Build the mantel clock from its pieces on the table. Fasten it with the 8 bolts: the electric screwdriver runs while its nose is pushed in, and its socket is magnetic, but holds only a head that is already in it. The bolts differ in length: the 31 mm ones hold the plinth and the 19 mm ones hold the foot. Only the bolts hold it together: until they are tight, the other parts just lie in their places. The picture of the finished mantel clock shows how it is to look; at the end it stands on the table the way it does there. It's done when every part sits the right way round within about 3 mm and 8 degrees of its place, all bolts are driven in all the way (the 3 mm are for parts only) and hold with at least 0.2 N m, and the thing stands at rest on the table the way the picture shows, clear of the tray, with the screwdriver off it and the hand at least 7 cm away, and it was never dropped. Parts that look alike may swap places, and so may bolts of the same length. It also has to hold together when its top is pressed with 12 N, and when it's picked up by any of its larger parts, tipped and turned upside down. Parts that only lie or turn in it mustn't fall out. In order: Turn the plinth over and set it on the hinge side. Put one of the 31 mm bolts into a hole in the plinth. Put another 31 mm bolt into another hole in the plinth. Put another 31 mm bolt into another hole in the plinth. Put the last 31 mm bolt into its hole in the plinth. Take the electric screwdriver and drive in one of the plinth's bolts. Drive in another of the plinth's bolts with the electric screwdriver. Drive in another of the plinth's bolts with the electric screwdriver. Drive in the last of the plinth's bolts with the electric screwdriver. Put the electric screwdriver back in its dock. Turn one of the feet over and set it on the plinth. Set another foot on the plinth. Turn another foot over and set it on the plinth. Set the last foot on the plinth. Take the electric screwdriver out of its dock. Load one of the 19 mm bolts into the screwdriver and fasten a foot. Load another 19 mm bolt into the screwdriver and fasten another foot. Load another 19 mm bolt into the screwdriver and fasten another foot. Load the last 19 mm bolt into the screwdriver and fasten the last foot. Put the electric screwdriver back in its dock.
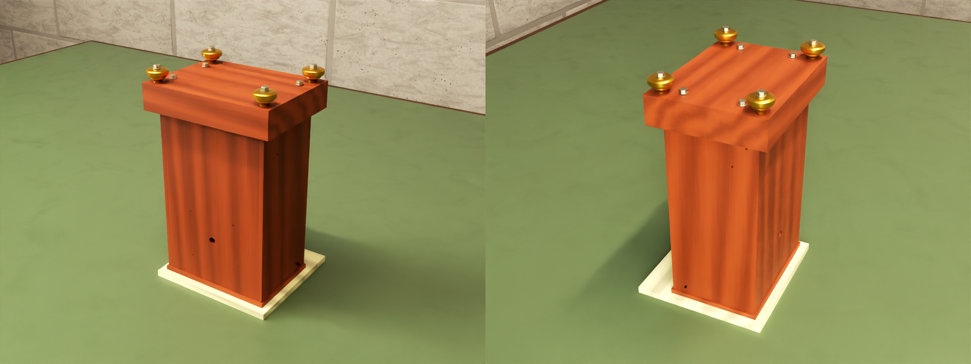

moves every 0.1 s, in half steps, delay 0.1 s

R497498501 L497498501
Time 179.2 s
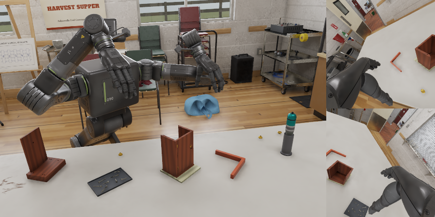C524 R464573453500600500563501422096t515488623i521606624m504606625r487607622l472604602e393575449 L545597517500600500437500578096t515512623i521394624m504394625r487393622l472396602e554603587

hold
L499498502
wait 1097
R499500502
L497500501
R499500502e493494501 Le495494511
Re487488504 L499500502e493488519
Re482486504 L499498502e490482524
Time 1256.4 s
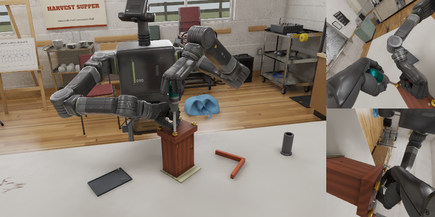C524 R511618466582550474530500595000t517537606i518557608m506544574r490540566l479539559e398597489 L506583451497600497580504560028t515473624i523431625m506430625r489458556l478458551e572582509

hold
hold
hold
hold
L501496503
Lt502484496
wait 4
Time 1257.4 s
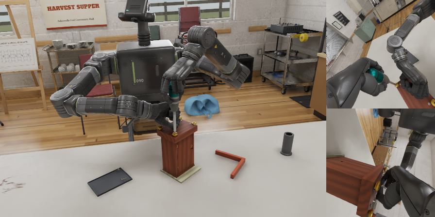C524 R511618466582550474530501595000t517537606i518557608m506544574r490540566l479539559e398596489 L506583451497600497580505560027t516473624i523431625m506430625r489458556l478458551e573582509

hold
hold
hold
hold
Lt501485496
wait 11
Lt500484496
hold
hold
hold
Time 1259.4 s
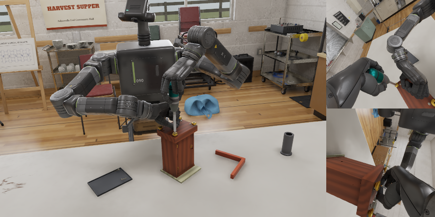C524 R511618466582550474530501595000t517537606i518557608m506544574r490540566l479539559e398596489 L506583451497600497580505560027t515473624i523431625m506430625r489458556l478458551e573582509

Li500506499
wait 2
Li499507498
L499496502t501485495
L499494502
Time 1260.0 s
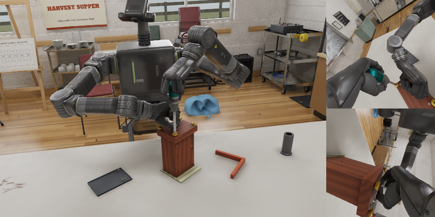C524 R511618466582550474530501595000t517537606i518557608m506544574r490540566l479539559e398596489 L506583451497600497580505560027t515473624i524431625m506430625r489458556l478458551e573582509

L499492502
L499490502t502485496
L500492504
hold
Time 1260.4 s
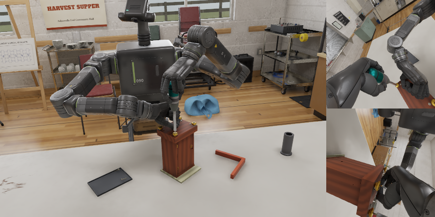C524 R511618466582550474530501595000t517537606i518557608m506544574r490540566l479539559e398596489 L506583451497600497580504560027t515473624i524431625m506430625r489458556l478458551e572582509

L500498504
hold
L499500502
hold
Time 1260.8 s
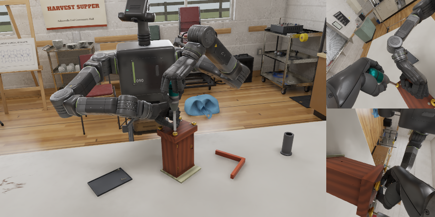C524 R511618466582550474530501595000t517537606i518557608m506544574r490540566l479539559e398596489 L507583451497600497580505560027t515473624i524431625m506430625r489458556l478458551e573582509

L499500502
hold
L499498502
L499498502
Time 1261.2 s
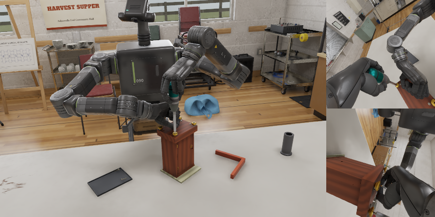C524 R511618466582550474530501595000t517537606i518557608m506544574r490540566l479539559e398596489 L506583451497600497580505560027t515473624i524431625m506430625r489458556l478458551e573583509

L499500502
hold
L499496502
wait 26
Lm500508497
hold
hold
hold
